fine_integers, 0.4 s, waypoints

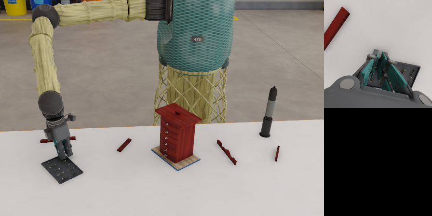R 732 -512 26, -8 9 -99, 75 66 -1, 8. Base. Camera 1823 -92 854, -87 -4 -49, -6 100 3
73191,-51195,2568,-12502,-27586,-683,847,0,0,0

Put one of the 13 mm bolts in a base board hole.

73137,-51207,2166,-12502,-27587,-685,924,-11,0,1
